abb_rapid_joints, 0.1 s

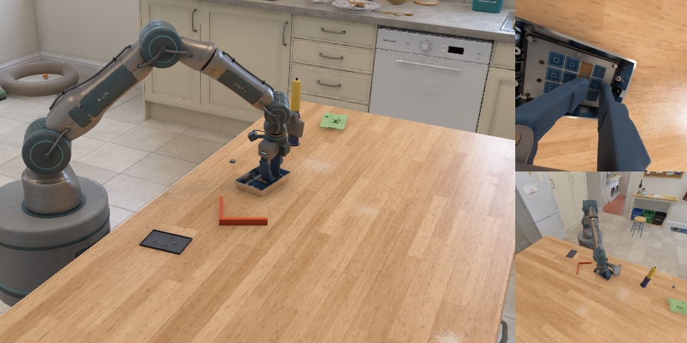R joints -39 44 84 19 50 36, 497 459 24, -10 24 -97, 17 96 22, 22. Torso joints 30. Base. Camera 1196 -1203 914, -37 82 -44, 90 43 3
MoveAbsJ [-39.1,43.6,83.8,18.9,49.6,36.5], vmax, fine, tool0;
g_MoveTo 22.0;
Set_torso [29.5];
Set_base [0.0,0.0,0.0];

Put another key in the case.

MoveAbsJ [-39.2,43.4,83.7,18.9,49.8,36.6], vmax, fine, tool0;
g_MoveTo 23.3;
Set_base [0.0,-0.2,0.0];
